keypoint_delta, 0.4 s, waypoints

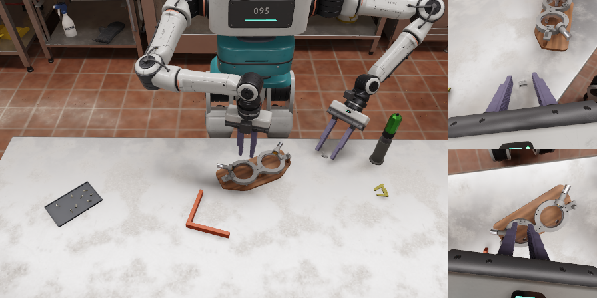R 75 892 793, 1 100 -1, 96 -1 -26, 24. L 353 958 853, -48 71 -52, -74 0 67, 47. Base. Camera 984, 0 74 67, 100 0 0

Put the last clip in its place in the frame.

R500500500 L500507500501500500501500500 B500500500
